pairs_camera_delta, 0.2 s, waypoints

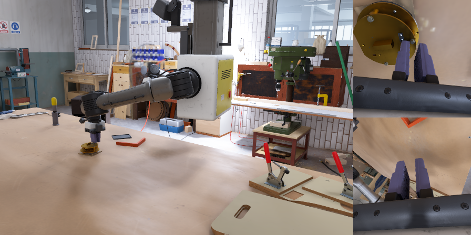R -182 -139 1934, -18 90 -38, 61 41 67, 14. L -438 122 1670, -2 98 21, 68 -15 72, 12. Base. Camera 557, 1 -98 -22

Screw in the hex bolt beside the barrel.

R: position x=+0 y=+0 z=+0 rotation rx=+0.3 ry=-0.1 rz=+0.0 | L: position x=+0 y=+0 z=+0 rotation rx=+0.3 ry=-0.4 rz=+0.2 grip=+3
